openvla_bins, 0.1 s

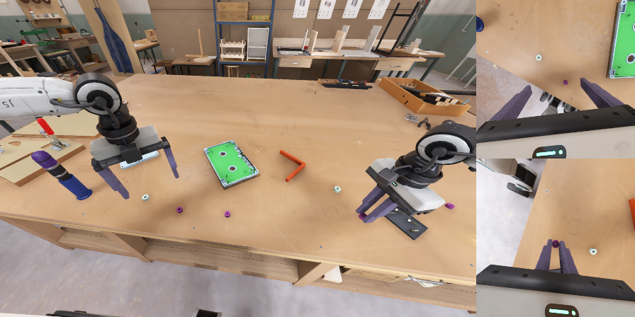R 370 162 461, 0 73 68, -13 -68 72, 18. L -253 71 466, 0 73 68, 84 -37 39, 128. Base. Camera 510, 0 -73 -68

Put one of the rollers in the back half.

128 128 128 128 128 128 26 128 128 128 128 128 128 255 130 128 128
